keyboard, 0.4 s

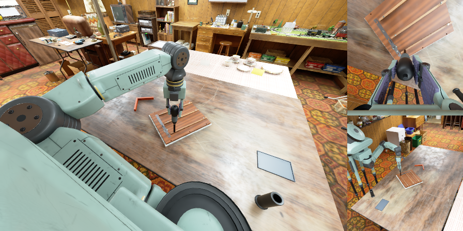R 5 384 384, 0 100 0, 100 0 -6, 36. Base. Head 28 47. Camera 1337, 0 73 68, 100 0 0

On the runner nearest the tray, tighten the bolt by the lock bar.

> f1 x36
